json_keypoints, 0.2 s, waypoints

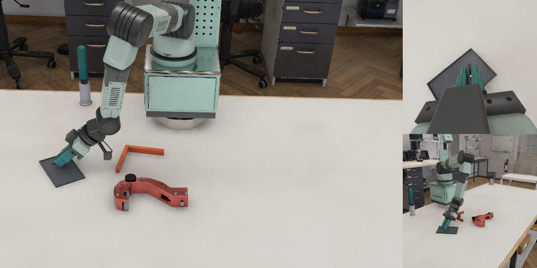R 311 -383 21, -1 -71 -71, -100 1 1, 14. Camera 1730 -39 1091, -83 6 -56, 4 100 5
{"arm": {"points": [311.8, -298.5, 106.3, 327.6, -383.5, 21.3, 294.0, -383.3, 21.5]}}

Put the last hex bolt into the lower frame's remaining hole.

{"arm": {"points": [311.6, -298.8, 106.5, 325.2, -383.6, 21.4, 296.5, -383.5, 21.6]}}
